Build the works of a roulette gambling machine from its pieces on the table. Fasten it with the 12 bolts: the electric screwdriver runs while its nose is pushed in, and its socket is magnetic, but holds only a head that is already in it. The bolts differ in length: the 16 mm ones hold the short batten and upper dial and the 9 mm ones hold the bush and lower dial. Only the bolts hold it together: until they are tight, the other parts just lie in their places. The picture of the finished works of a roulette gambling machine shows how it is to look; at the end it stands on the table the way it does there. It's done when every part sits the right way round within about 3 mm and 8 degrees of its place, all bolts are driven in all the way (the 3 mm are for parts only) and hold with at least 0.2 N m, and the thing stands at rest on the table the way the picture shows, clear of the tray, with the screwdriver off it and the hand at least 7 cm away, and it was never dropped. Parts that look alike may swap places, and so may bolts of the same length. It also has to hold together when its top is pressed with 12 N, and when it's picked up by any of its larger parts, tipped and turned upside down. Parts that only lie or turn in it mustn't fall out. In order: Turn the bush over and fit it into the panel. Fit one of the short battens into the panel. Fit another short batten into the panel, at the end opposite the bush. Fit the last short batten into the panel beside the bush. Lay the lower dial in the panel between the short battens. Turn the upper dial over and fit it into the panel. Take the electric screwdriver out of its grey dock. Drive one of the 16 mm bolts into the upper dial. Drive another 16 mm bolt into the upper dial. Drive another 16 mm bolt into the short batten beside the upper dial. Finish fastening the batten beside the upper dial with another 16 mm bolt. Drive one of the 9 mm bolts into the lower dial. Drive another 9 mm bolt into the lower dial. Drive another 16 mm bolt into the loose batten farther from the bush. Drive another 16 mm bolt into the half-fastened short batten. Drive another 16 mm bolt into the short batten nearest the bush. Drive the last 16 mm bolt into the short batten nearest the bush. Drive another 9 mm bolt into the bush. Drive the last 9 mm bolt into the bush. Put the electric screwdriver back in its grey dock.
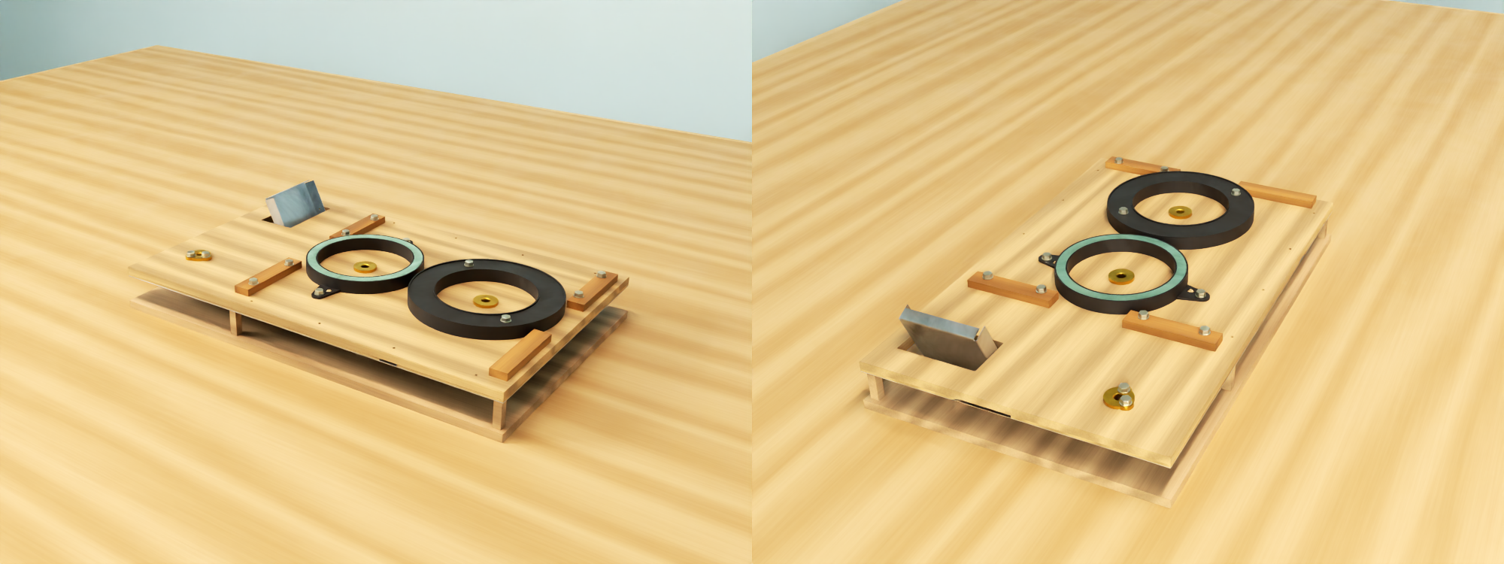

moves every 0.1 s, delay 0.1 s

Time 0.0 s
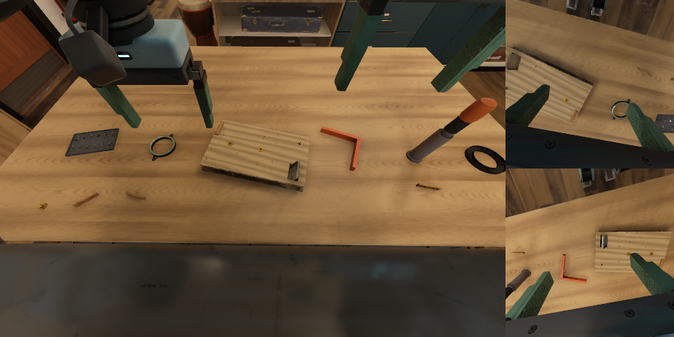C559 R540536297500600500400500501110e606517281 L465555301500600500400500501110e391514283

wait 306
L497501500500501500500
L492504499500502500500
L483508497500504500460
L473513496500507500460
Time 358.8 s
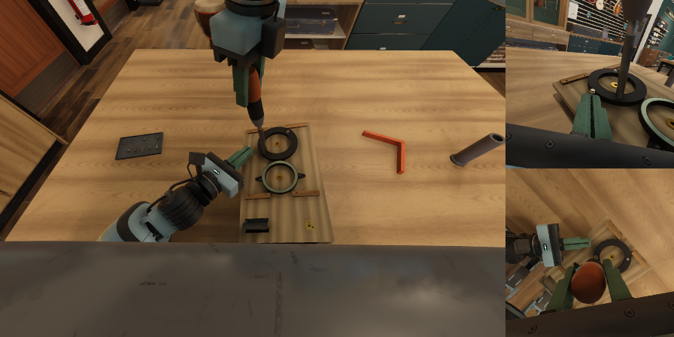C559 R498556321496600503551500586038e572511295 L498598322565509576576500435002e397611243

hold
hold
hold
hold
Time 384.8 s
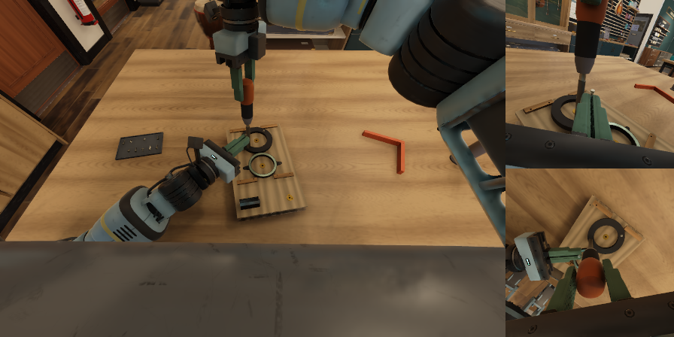C559 R495571342501599488552510585037e552523299 L495598332565509576576500435002e395607250

R500504500
R500503500
R500503501
R500504501
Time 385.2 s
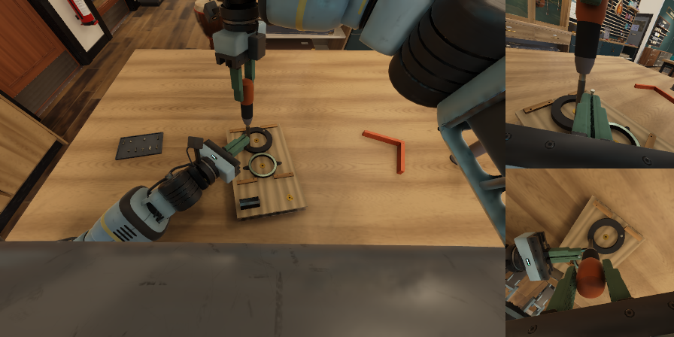C559 R495571342501599488552510585037e552523299 L495598332565509576576500435002e395607250

hold
R500503500
hold
hold
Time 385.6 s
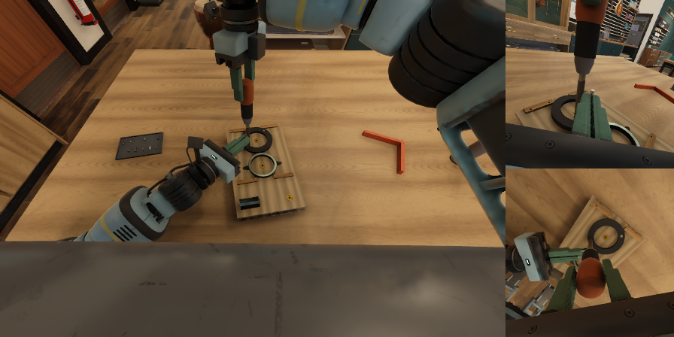C559 R495571342501599488552510585037e552524299 L495598332565509576576500435002e395607250

R500504500
R500503500
hold
hold
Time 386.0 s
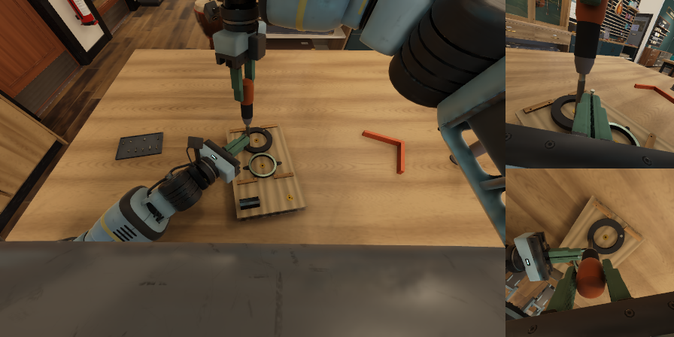C559 R495571342501599488552510585037e552523299 L495598332565509576576500435002e395607250

hold
hold
hold
hold
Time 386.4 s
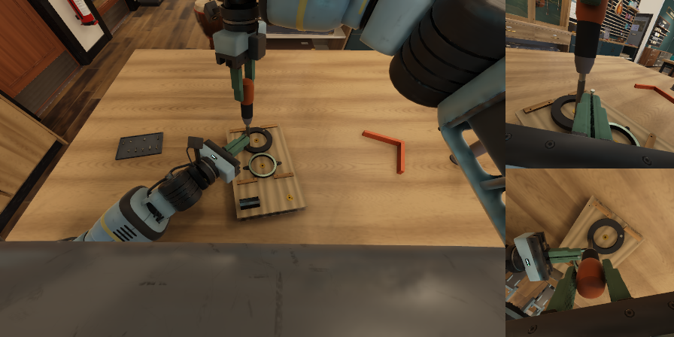C559 R495571342501599488552510585037e552523299 L495598332565509576576500435002e395607250

hold
hold
hold
hold
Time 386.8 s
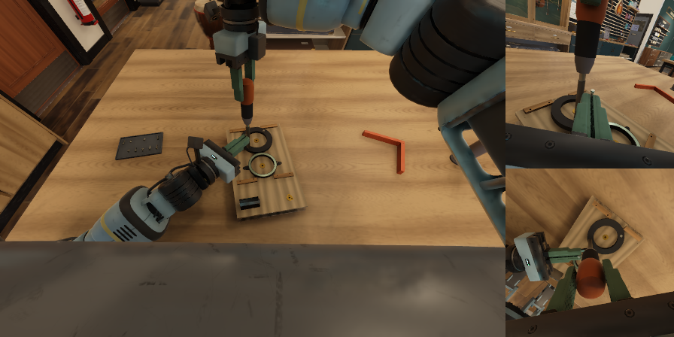C559 R495571342501599488552510585037e552524299 L495598332565509576576500435002e395607250

hold
hold
hold
hold
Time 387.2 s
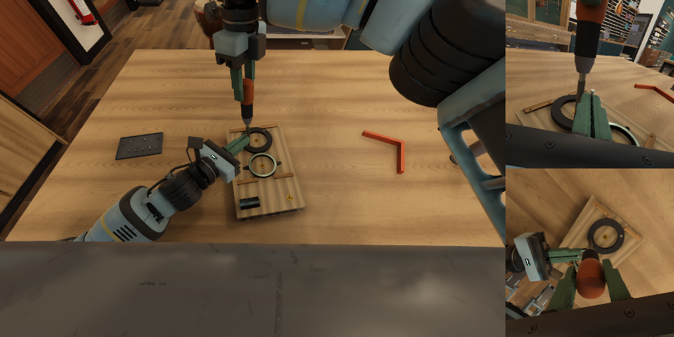C559 R495571342501599488552510585037e552524299 L495598332565509576576500435002e395607250

hold
hold
hold
hold
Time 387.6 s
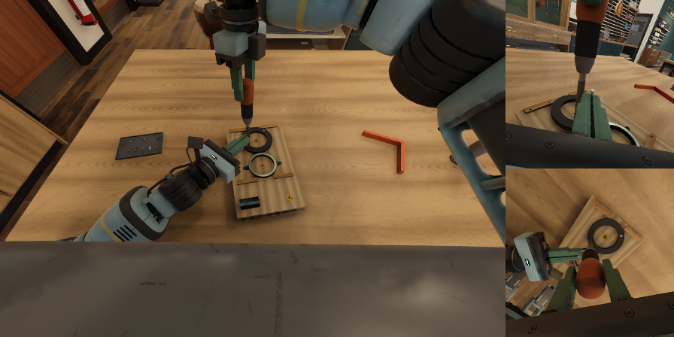C559 R495571342501599488552510585037e552524299 L495598332565509576576500435002e395607250

hold
hold
hold
hold
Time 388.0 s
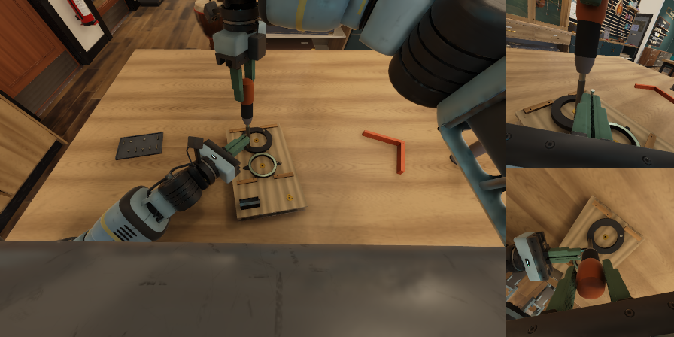C559 R495571342502599488552510585037e552524299 L495598332565509576576500435002e395607250

hold
hold
hold
hold
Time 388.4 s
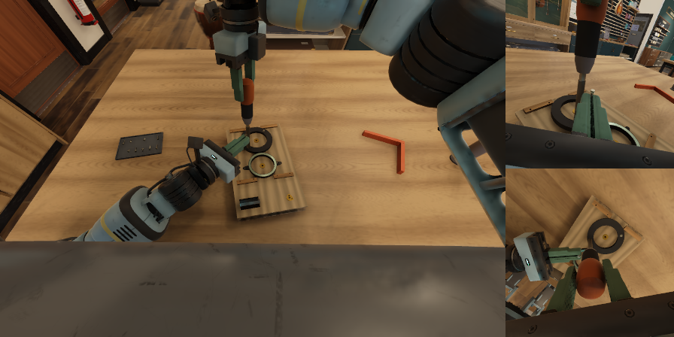C559 R495571342502599488552510585037e552524299 L495598332565509576576500435002e395607250

hold
hold
hold
hold
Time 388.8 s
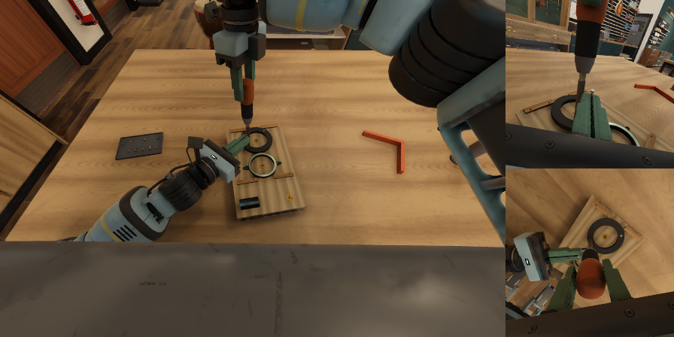C559 R495571342502599488552510585037e552524299 L495598332565509576576500435002e395607250

hold
hold
hold
hold
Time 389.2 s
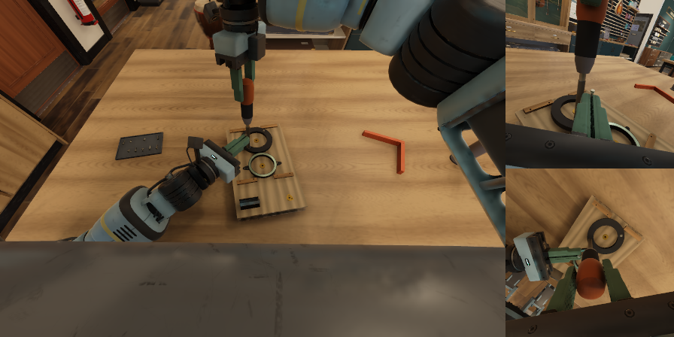C559 R495571342502599488552510585037e552524299 L495598332565509576576500435002e395607250

hold
hold
hold
hold
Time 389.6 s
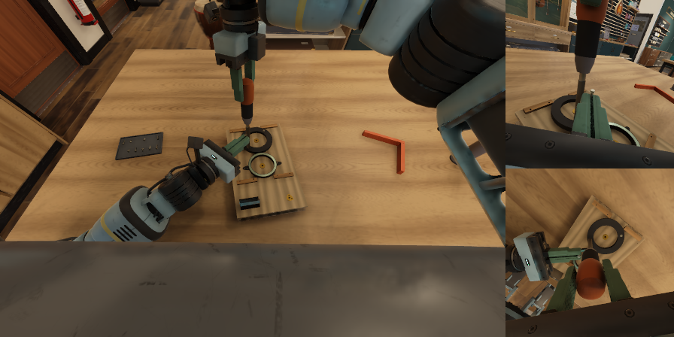C559 R495571342502599488552510585037e552524299 L495598332565509576576500435002e395607250

hold
hold
hold
hold
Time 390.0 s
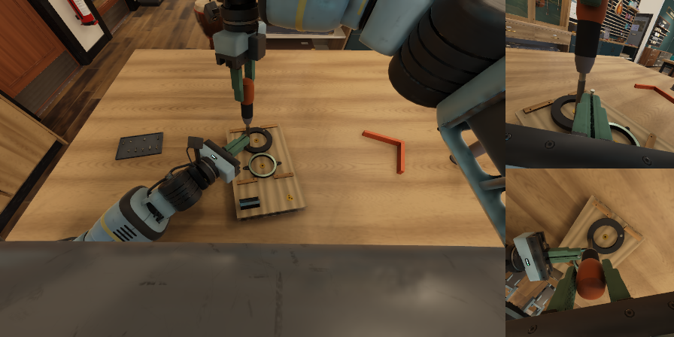C559 R495571342502599488552510585036e552524299 L495598332565509576576500435002e395607250

hold
R500502501
hold
hold
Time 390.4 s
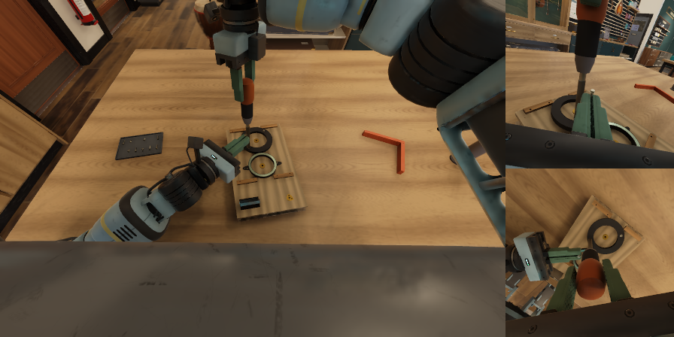C559 R495571342502599488552510585037e552524299 L495598332565509576576500435002e395607250

hold
hold
R500502500
R500501499501500500500
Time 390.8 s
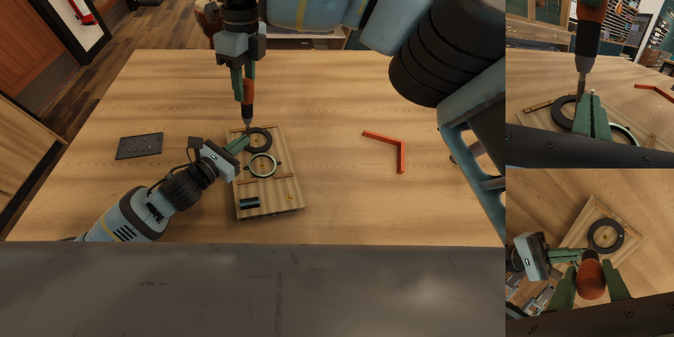C559 R495571342501599488552510585037e552524299 L495598332565509576576500435002e395607250

R501501497502500500500
R501500496503500501500
R501500495503500501500
R501500495504500500500
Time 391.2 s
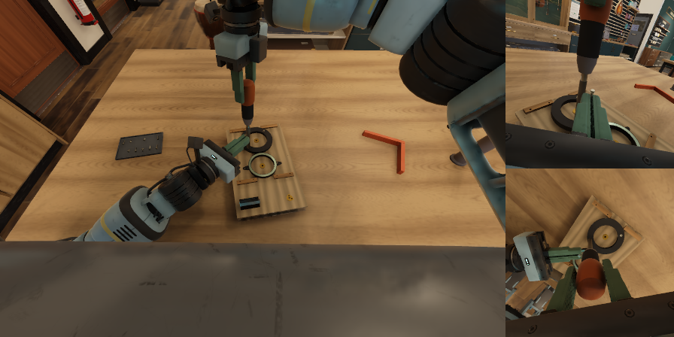C559 R495571340501600491552507585037e556523299 L495598332565509576576500435002e395607250

R500500494504500500500
R501500495503500501500
R500500495504500500500
R500500495504500500500
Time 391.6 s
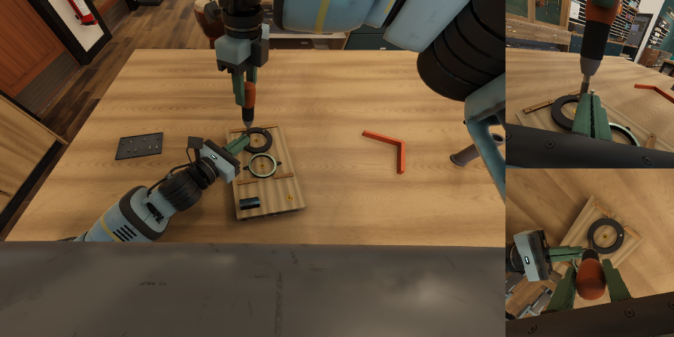C559 R496571338500600496552504585037e560521299 L495598332565509576576500435002e395607250

R499500495504500500500
R499500495
R500500495503500499500
hold
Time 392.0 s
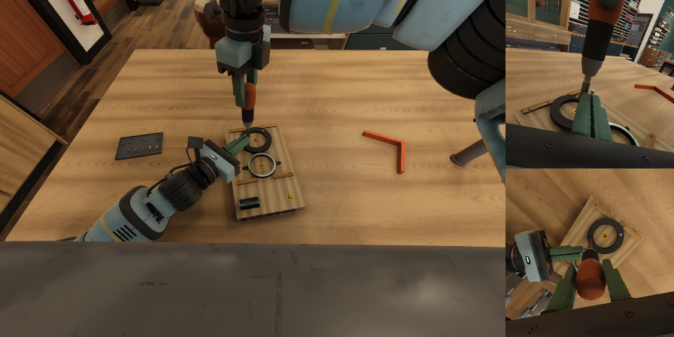C559 R496571337499600498552502585037e563521298 L495598332565509576576500435002e395607250

hold
hold
hold
hold
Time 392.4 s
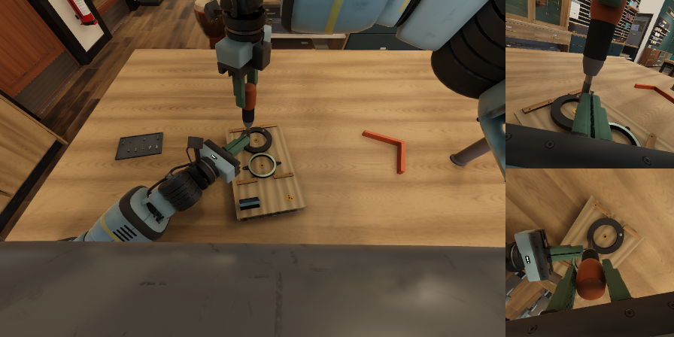C559 R496571337499600499552502585037e563521298 L495598332565509576576500435002e395607250

hold
hold
hold
hold
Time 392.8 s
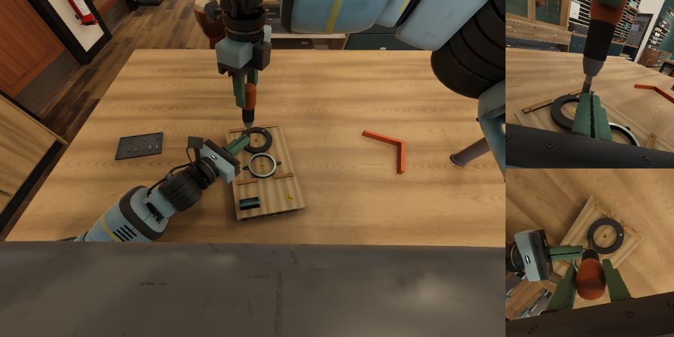C559 R496571337499600499552502585037e563521298 L495598332565509576576500435002e395607250

hold
hold
hold
hold
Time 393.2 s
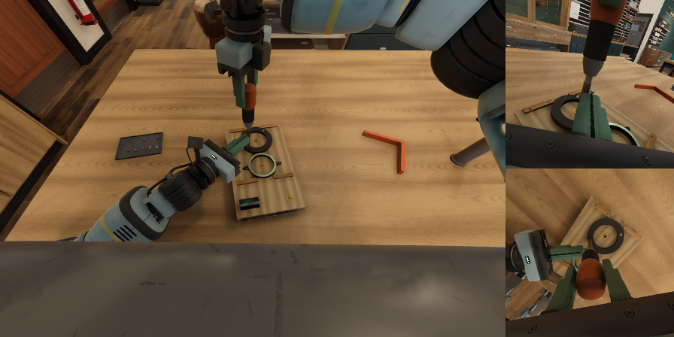C559 R496571337499600499552502585037e563521298 L495598332565509576576500435002e395607250

R499501498502500499500
hold
L499501499499501502500
L498504498497503504500
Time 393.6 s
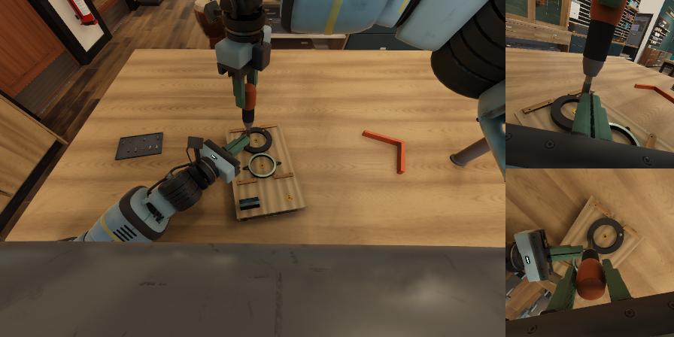C559 R496571337499600499552502585037e563521298 L495598331565510575576500435002e395606250

L497508497493507509500e481474521
L496511494488511514500
L494514492485513518500
L492518491484514520500
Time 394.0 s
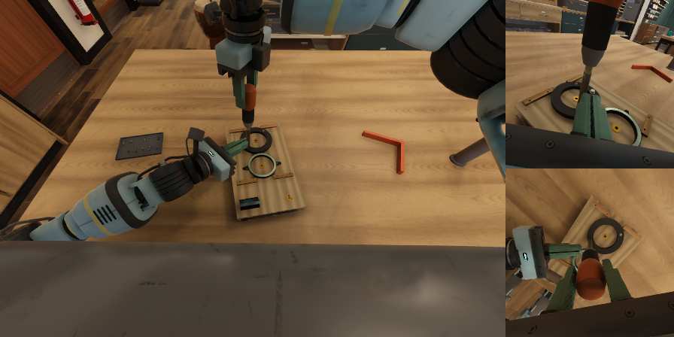C559 R496569338499600499551502586037e564519301 L494601331570534563566503425002e386589263

L492519491485514519500
L493520493487512515500
L495519495490509511500
L497518496495505506500
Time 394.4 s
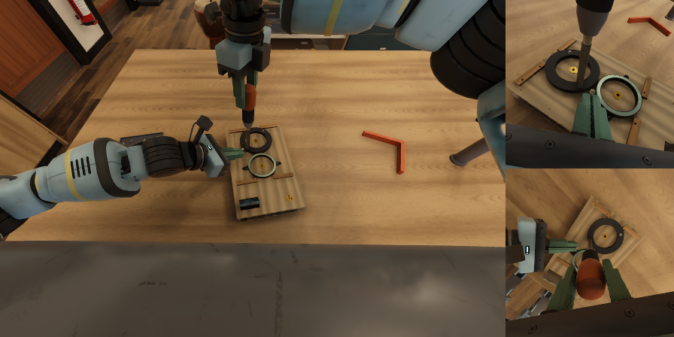C559 R496571337499600499552502585037e563521298 L491611327569559541551501414002e382573274

L499515497498502502500e501496503
L499510499
L500505500
L500504499500500501500
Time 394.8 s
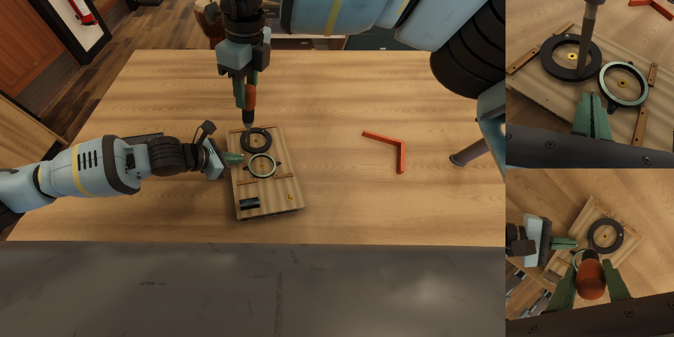C559 R496570338499600499551502586037e564520301 L491614328569561540550500413002e383571275

hold
hold
hold
hold
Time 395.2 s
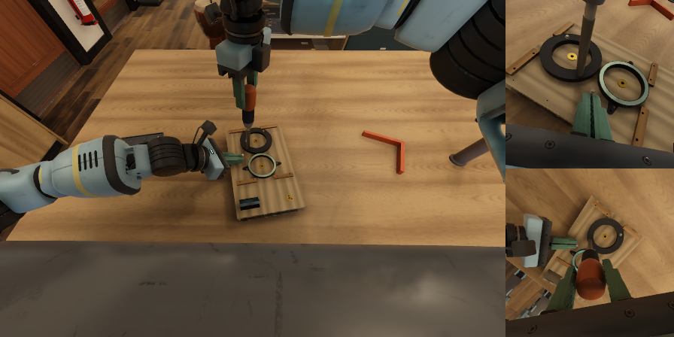C559 R496570338499600499551502586037e564520301 L491614328568561540550501413002e383571275

hold
hold
hold
hold
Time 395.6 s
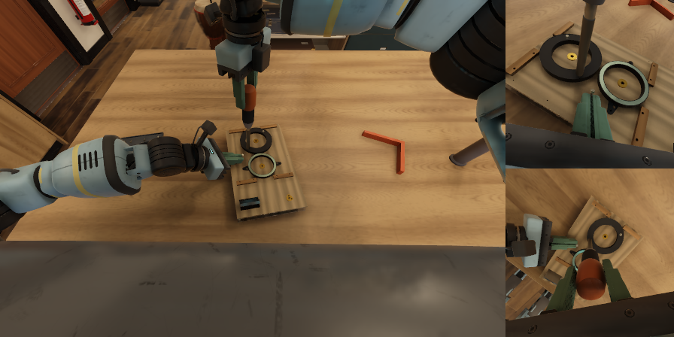C559 R496570338499600499551501586037e564519301 L491614328568561540550501413002e383571275

hold
hold
hold
hold
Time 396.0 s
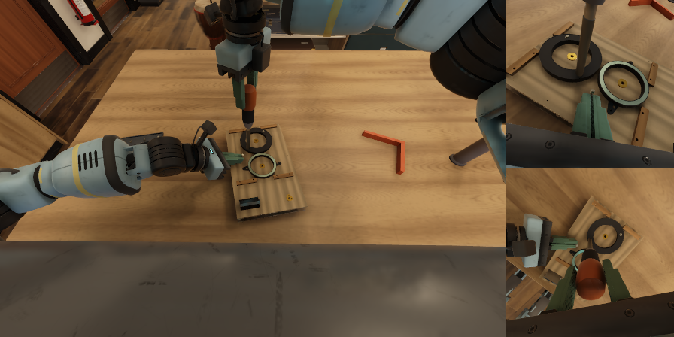C559 R496570338499600499551501586037e564519301 L491614328568561540550501413002e383571275

hold
hold
hold
hold
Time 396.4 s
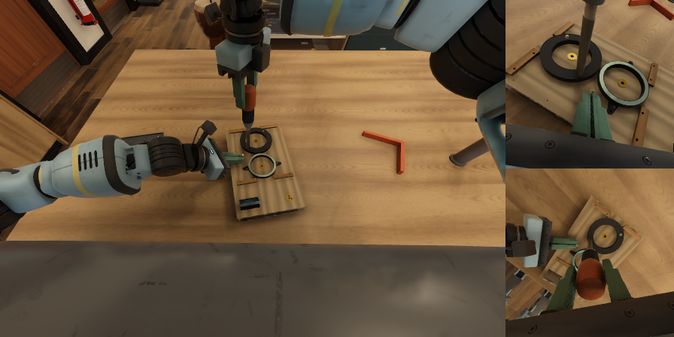C559 R496570338499600499551501586037e564519301 L491614328568561540550501413002e383571275

hold
hold
hold
hold
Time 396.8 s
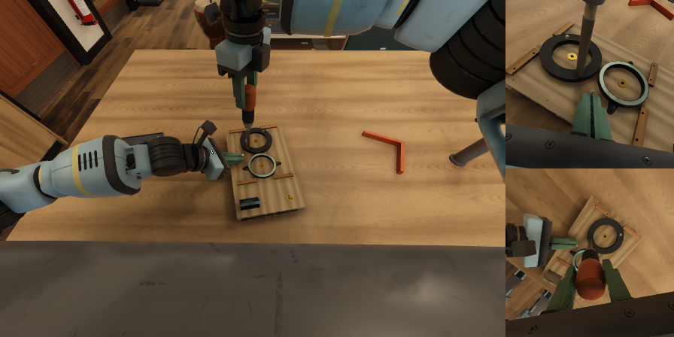C559 R496570338499600499551501586037e564519301 L491614328568561540550501413002e383571275

hold
hold
hold
hold
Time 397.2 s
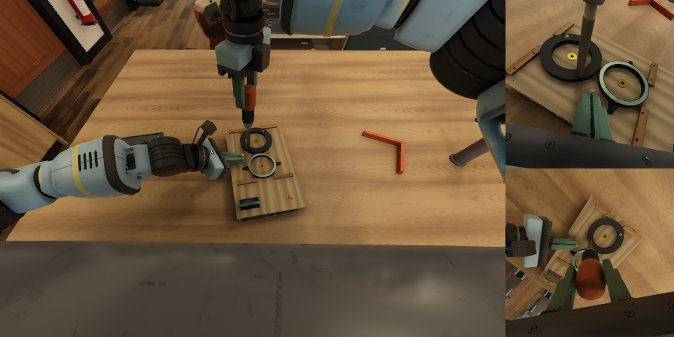C559 R496570338499600499551501586037e564519301 L491614328568561540550501413002e383571275

hold
hold
hold
hold
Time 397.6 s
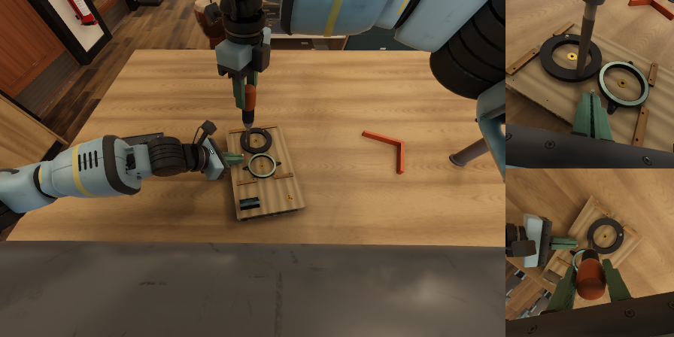C559 R496570338499600499551501586037e564519301 L491614328568561540550501413002e383571275

hold
hold
hold
hold
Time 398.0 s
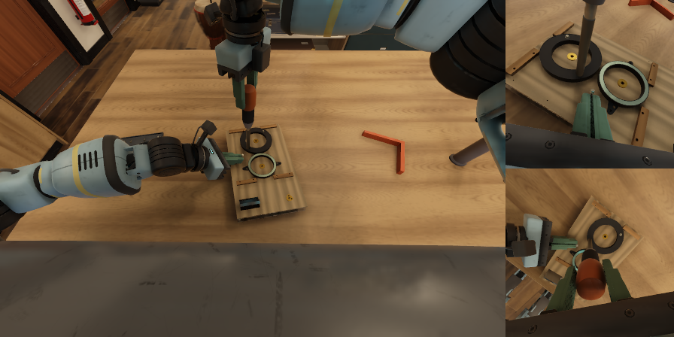C559 R496570338499600499551501586037e564519301 L491614328568561540550501413002e383571275

hold
hold
hold
hold
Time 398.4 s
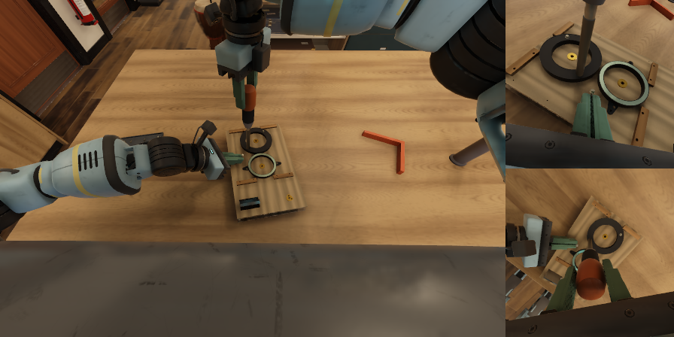C559 R496570338499600499551501586037e564519301 L491614328568561540550501413002e383571275

hold
hold
hold
hold
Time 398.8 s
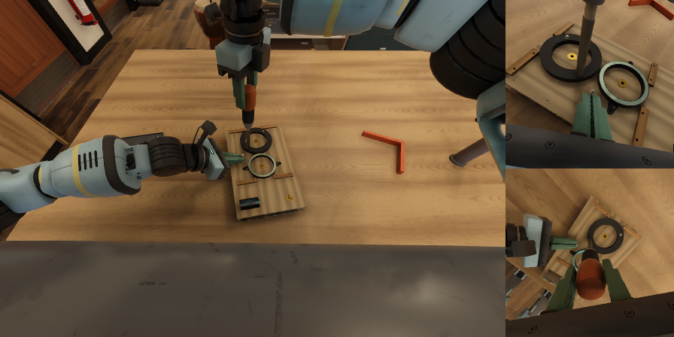C559 R496570338499600499551501586037e564519301 L491614328568561540550501413002e383571275

hold
hold
hold
hold
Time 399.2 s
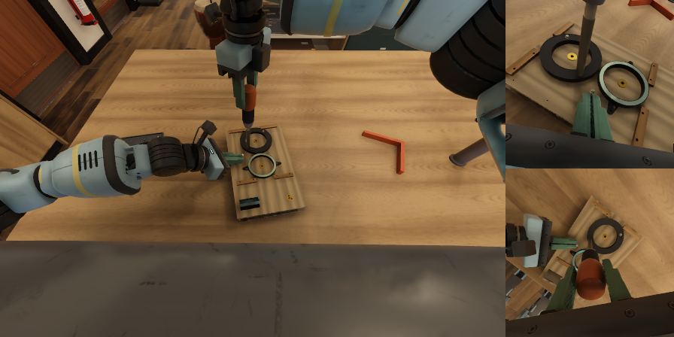C559 R496570338499600499551502586037e564520301 L491614328568561540550501413002e383571275

hold
hold
hold
hold
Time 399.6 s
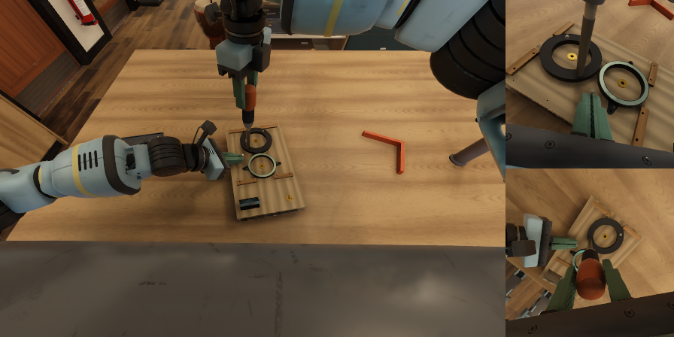C559 R496570338499600499551502586037e564520301 L491614328568561540550501413002e383571275

hold
hold
hold
hold
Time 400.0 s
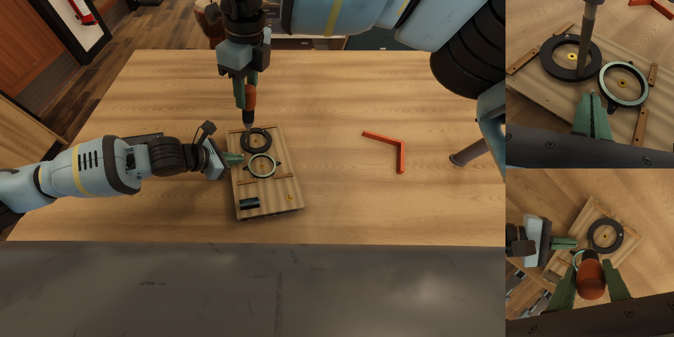C559 R496570338499600499551502586037e564520301 L491614328568561540550501413002e383571275

hold
hold
hold
hold
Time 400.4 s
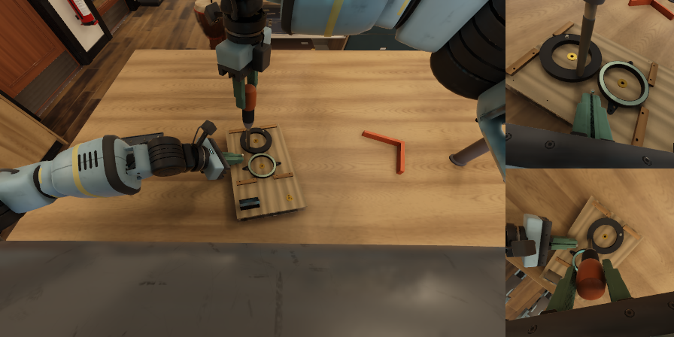C559 R496570338499600499551502586037e564520301 L491614328568561540550501413002e383571275

hold
hold
hold
hold
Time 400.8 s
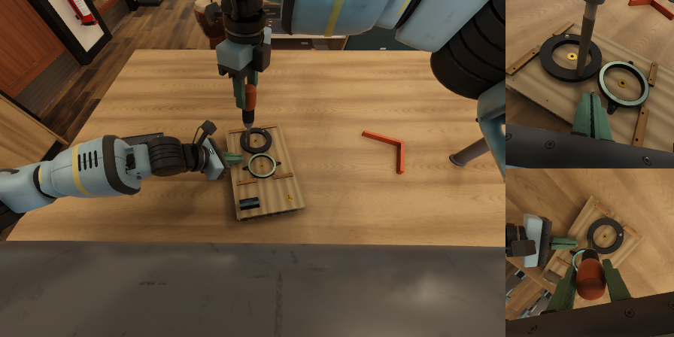C559 R496570338499600499551502586037e564520301 L491614328568561540550501413002e383571275

hold
hold
hold
hold
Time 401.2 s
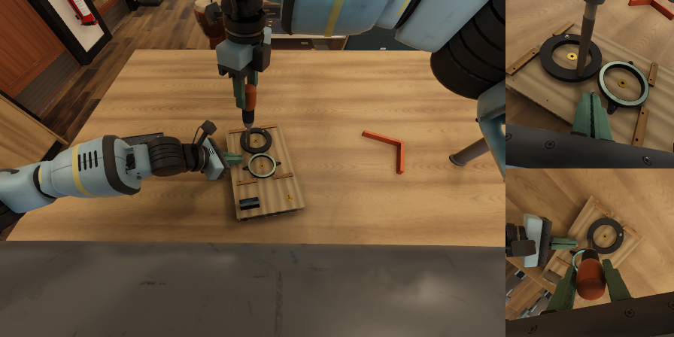C559 R496570338499600499551502586037e564520301 L491614328568561540550501413002e383571275

hold
hold
hold
hold
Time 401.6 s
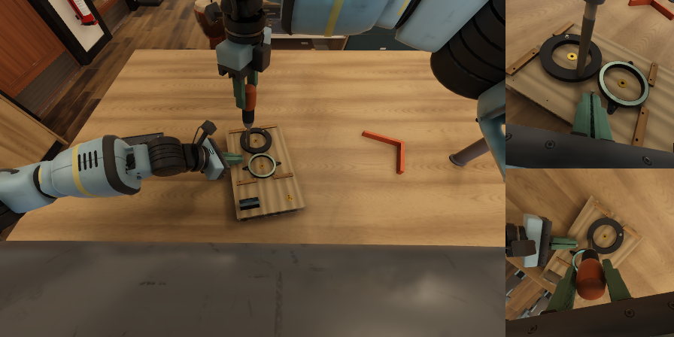C559 R496570338499600499551502586037e564520301 L491614328568561540550501413002e383571275

hold
hold
hold
hold
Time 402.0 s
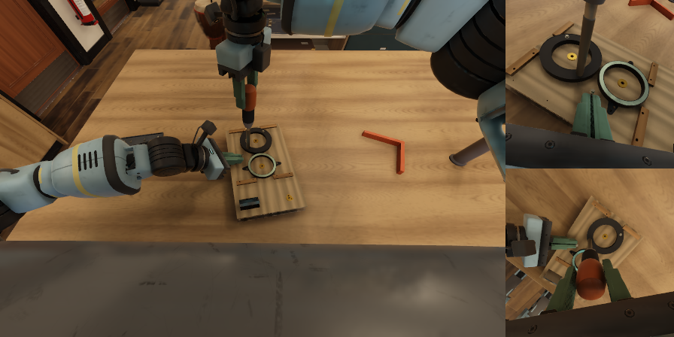C559 R496570338499600499551502586037e564520301 L491614328568561540550501413002e383571275

hold
hold
hold
hold
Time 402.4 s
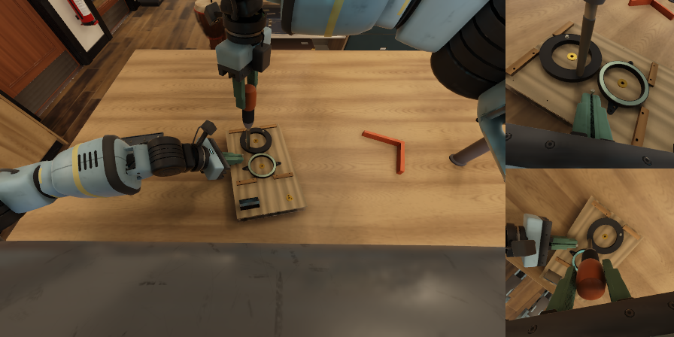C559 R496570338499600499551502586037e564520301 L491614328568561540550501413002e383571275

hold
hold
hold
hold
